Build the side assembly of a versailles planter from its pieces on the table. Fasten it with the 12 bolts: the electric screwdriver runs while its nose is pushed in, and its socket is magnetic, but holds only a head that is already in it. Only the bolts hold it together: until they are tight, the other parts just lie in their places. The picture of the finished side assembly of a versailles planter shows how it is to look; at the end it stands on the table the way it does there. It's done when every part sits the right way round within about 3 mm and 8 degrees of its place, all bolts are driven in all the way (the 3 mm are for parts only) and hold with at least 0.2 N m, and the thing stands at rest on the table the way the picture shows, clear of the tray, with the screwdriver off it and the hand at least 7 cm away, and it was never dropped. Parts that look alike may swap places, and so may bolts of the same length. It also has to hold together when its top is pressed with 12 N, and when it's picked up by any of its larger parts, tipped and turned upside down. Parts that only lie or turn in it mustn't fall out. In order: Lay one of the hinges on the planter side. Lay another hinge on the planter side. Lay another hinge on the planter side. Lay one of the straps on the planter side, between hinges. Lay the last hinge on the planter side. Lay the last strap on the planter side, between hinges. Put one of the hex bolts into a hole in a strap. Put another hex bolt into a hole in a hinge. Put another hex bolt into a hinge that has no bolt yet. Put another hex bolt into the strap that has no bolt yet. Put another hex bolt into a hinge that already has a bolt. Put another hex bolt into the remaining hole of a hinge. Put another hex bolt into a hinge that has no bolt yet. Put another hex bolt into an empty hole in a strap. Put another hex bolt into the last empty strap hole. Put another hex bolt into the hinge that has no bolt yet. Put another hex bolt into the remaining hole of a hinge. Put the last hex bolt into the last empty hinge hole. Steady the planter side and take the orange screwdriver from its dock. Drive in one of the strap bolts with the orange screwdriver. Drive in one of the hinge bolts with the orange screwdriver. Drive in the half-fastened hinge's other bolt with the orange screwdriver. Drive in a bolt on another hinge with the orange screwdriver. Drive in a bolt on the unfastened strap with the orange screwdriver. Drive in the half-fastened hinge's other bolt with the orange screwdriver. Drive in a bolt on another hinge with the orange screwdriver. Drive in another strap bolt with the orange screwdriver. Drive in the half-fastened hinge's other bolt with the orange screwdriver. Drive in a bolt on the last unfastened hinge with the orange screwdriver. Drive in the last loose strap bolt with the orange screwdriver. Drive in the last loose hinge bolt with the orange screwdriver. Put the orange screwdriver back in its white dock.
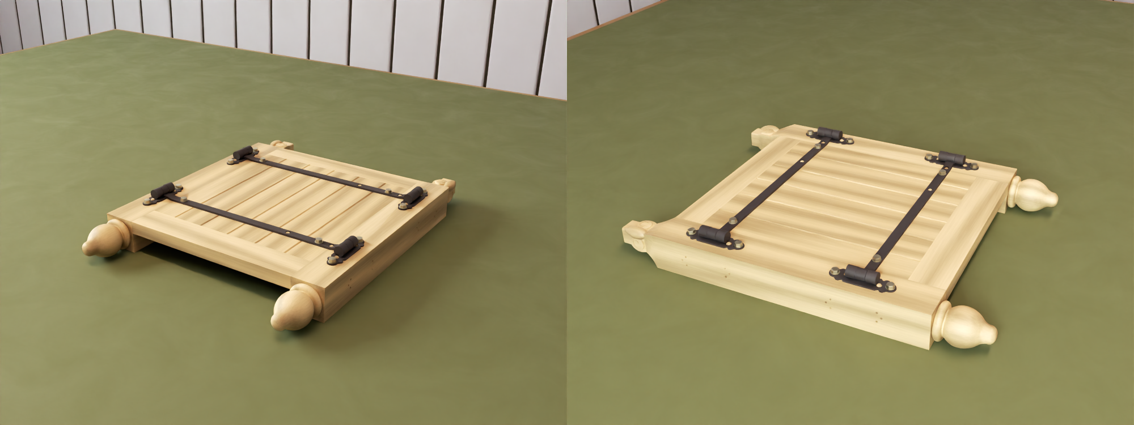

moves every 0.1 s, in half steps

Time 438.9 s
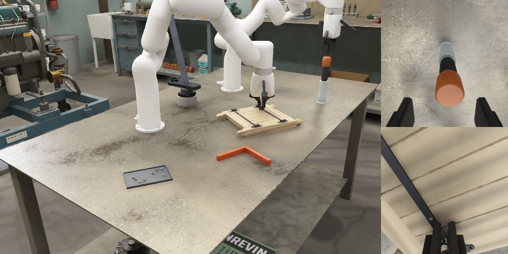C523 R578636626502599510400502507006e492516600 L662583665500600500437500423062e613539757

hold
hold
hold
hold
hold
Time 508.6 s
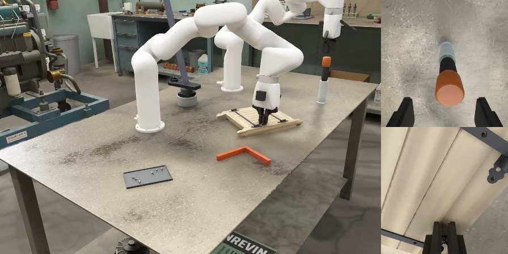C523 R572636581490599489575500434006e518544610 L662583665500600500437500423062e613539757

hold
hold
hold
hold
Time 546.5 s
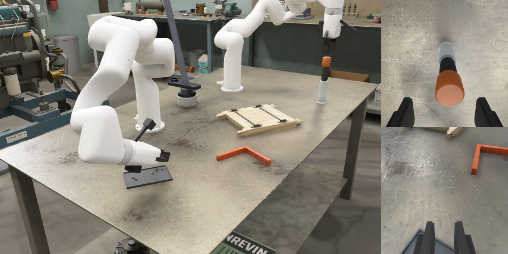C523 R475629498560544567575500434020e457539539 L662583665500600500437500423062e613539757

R405522462502492500500
R411520464502492500500
R429522476
R446520481500496500500
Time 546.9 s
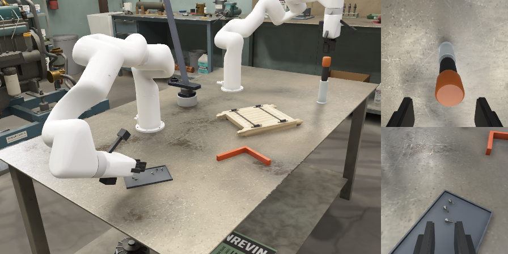C523 R458634492557543570577501437020e447553532 L662583665500600500437500423062e613539757

R466518489
R478516493
R486514496
R492510496
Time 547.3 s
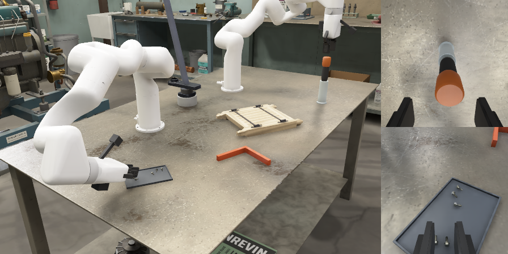C523 R453637490556543571578501438020e444559531 L662583665500600500437500423062e613539757

hold
R498504500
R500500500
hold
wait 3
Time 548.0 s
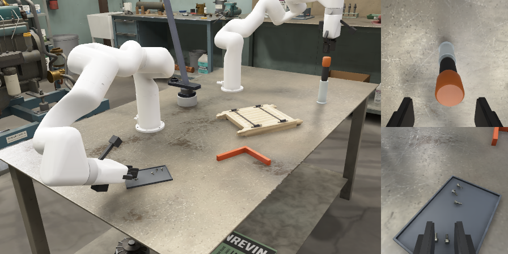C523 R453637490556543571578501438020e443560531 L662583665500600500437500423062e613539757

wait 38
R500502500500500500491
R502506498
R504510498
R504512498
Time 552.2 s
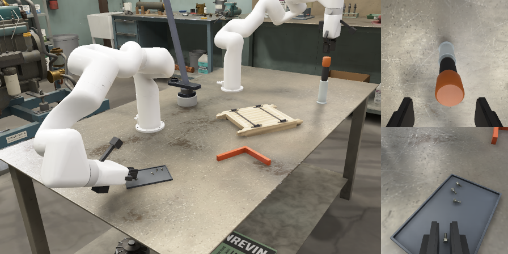C523 R453639490556543571578501438011e443561530 L662583665500600500437500423062e613539757

R502512500
R500512500
R500510500
R500506500
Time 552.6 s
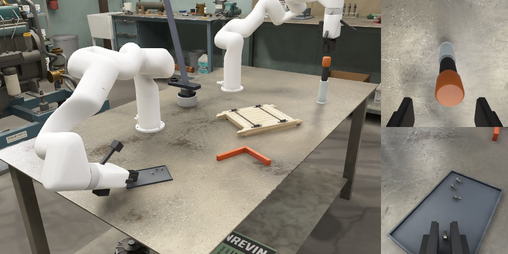C523 R453641490556543571578501438011e443562530 L662583665500600500437500423062e613539757

R500504500
R502502502
R504502506
R506500506e512494500
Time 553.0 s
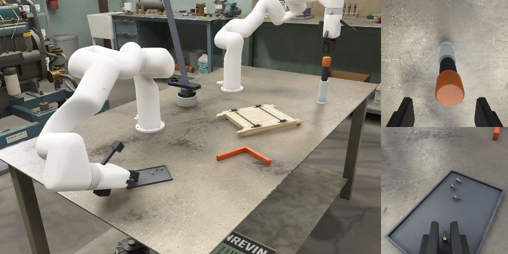C523 R454642490556543571578501438011e444562530 L662583665500600500437500423062e613539757

R504500506
R504502504
R502504502500500500500
hold
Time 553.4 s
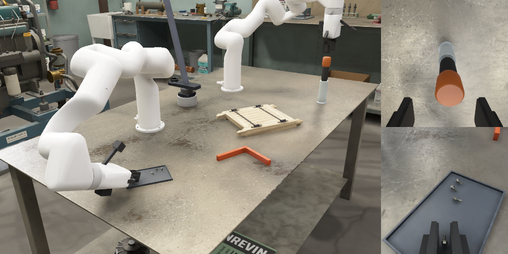C523 R455642491556543570578500438011e445561530 L662583665500600500437500423062e613539757

R502504502500500500489
hold
hold
hold
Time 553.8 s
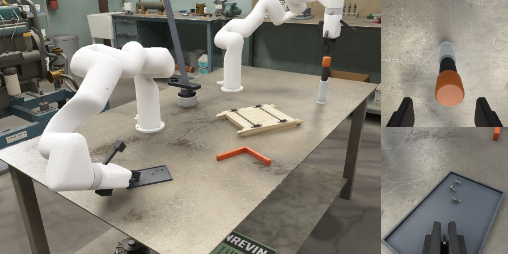C523 R455642491556543570578500438007e445561530 L662583665500600500437500423062e613539757

hold
hold
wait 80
R498502500
R500492500
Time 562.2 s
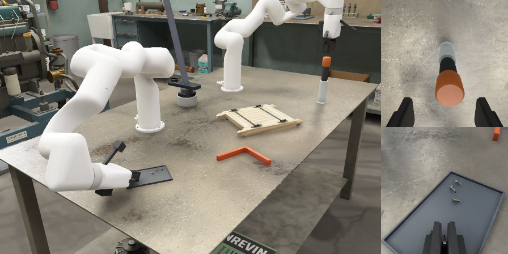C523 R455642491556543570578500438006e445561530 L662583665500600500437500423062e613539757

R504480502
R522462501500498500500
R544452503500494500500
R572452510500490500500
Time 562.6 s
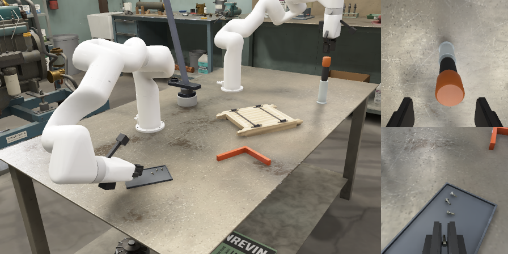C523 R458637491556543571578501438006e448556531 L662583665500600500437500423062e613539757

R588456514500490500500
R599464520500490500500
R601468522500488500500
R601474526500488500500e552468519
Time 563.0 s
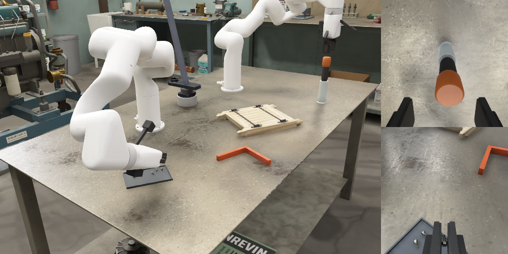C523 R480627496549543576584501445006e458546535 L662583665500600500437500423062e613539756

R595480528498488500500
R595482534496488502500
R595482540492488504500
R593484546488488506500
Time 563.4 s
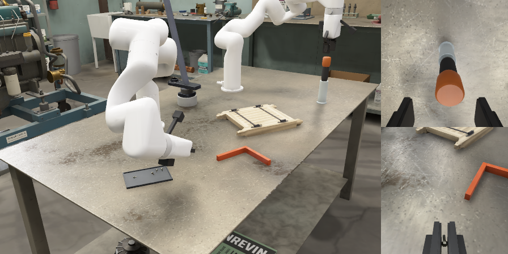C523 R497624501543545578588501452006e468539541 L662583665500600500437500423062e613539757

R589484550482488508500
R585486554478488509500
R587486558476488509500
R588490564474488511500
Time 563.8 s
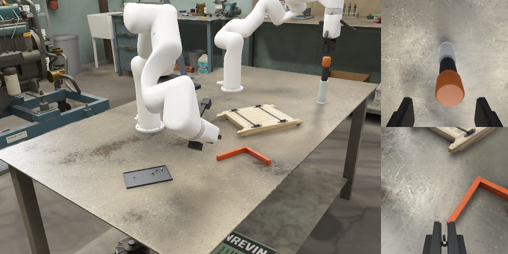C523 R516621512533557575592500460006e475527553 L662583665500600500437500423062e613539756

R580492566470490511500
R576494570468490511500
R572494574466488511500
R568496578464488511500
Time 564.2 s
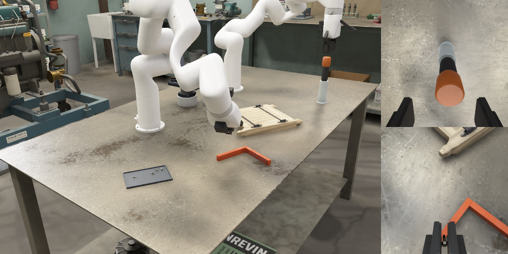C523 R534619529521576562595499469006e477517570 L662583665500600500437500423062e613539756

R566496584462488509500
R558502585462490509500
R556506589460490509500
R552508591460490507500
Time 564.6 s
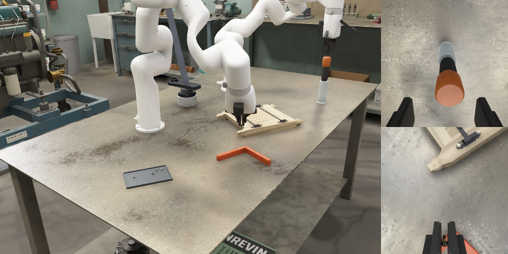C523 R546619544512589544597498476006e473510585 L662583665500600500437500423062e613539757

R548508595460488505500
R542508595458490505500
R540510597458490505500
R536514595460490505500
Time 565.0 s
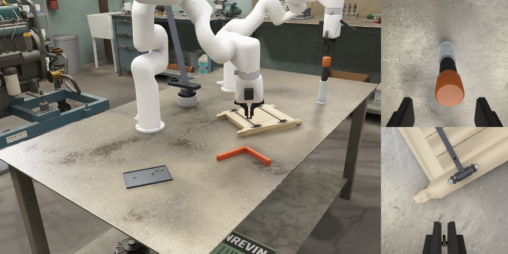C523 R555621564506598517599497484006e469508595 L662583665500600500437500423062e613539757

R530520583464492503500
R524520567472492501500
R517518550480494500500
R511518532486496500500
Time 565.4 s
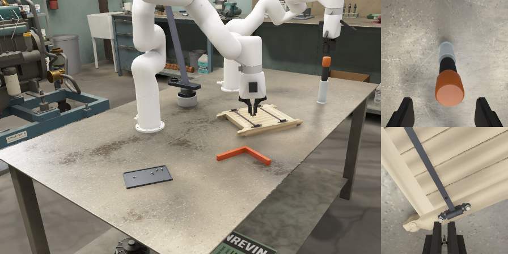C523 R562625581504600492600496492006e471508598 L662583665500600500437500423062e613539757

R507516522490498500500
R504514512494500500500
R502514510
hold
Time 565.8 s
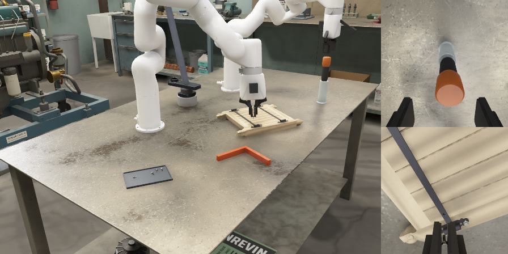C523 R563628584504599487600495493006e474509598 L662583665500600500437500423062e613539757

hold
hold
hold
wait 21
R500504502498500502500
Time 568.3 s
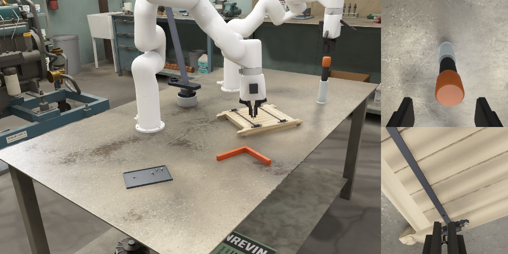C523 R563629584504599488600495493006e474509598 L662583665500600500437500423062e613539757

R500506504
R500508506
R502508506
R502512506
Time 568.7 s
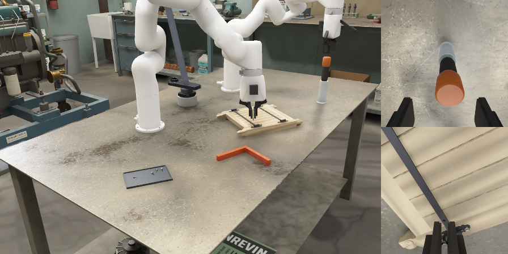C523 R563631585503599487600496493006e475509597 L662583665500600500437500423062e613539757

R502510506
R502510504498498498500
R500510504
R498512502500500500500
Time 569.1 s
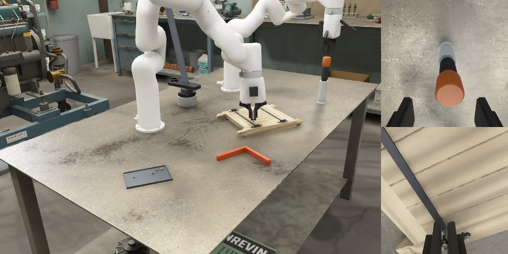C523 R563633586504599486600495494006e477510597 L662583665500600500437500423062e613539757

R500510500
R500508500
R500506500
hold
